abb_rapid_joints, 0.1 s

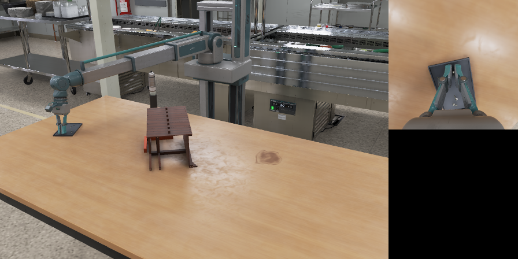R joints 13 88 274 274 7 -78 147, 1074 -216 21, 20 7 -98, 32 -95 0, 6. Torso joints 555. Base. Camera 2161 1266 763, -76 -50 -40, -54 84 -3
MoveAbsJ [13.4,87.6,273.6,273.9,7.1,-77.6,146.8], vmax, fine, tool0;
g_MoveTo 6.2;
Set_torso [555.0];
Set_base [0.0,0.0,0.0];

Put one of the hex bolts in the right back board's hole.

MoveAbsJ [13.0,88.7,272.1,272.3,6.6,-78.6,145.8], vmax, fine, tool0;
g_MoveTo 0.1;
